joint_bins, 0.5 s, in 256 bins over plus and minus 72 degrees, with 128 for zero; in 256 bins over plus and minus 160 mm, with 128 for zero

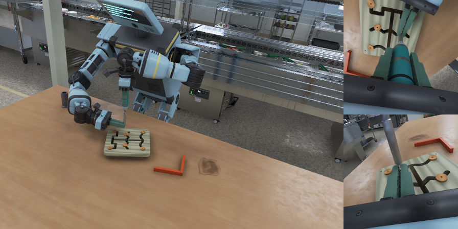R joints 87 8 -69 60 -43 62 -90, 512 132 103, -34 93 -13, 94 34 0, 3. L joints 129 32 -83 98 99 -101 5, 510 140 244, 0 0 -100, -88 -47 0, 30. Torso joints 370. Base. Camera 1470 762 838, -81 -32 -50, -42 90 11

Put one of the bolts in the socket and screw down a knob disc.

128 128 128 128 128 128 128 41 128 128 128 128 128 128 128 3 128 128 128 128
